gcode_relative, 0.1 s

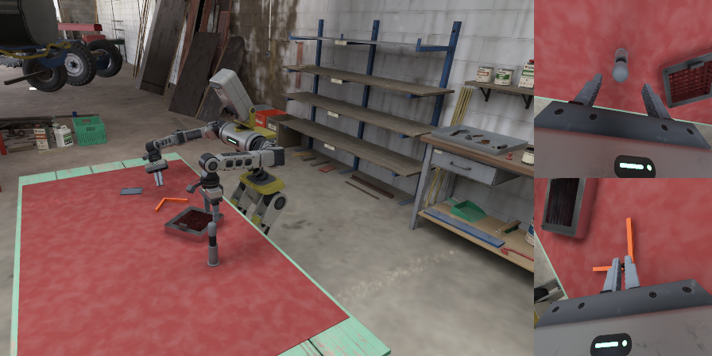R 459 -166 105, 13 61 -78, 80 -53 -29, 8. L 494 451 225, 0 0 -100, -10 -99 0, 70. Base. Camera 1048 1488 894, -57 -72 -40, -79 61 3

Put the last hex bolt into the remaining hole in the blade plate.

T1 G91 G1 X-10.9 Y18.9 Z-2.1 A2.6 B-3.3 C2.6 S0.4
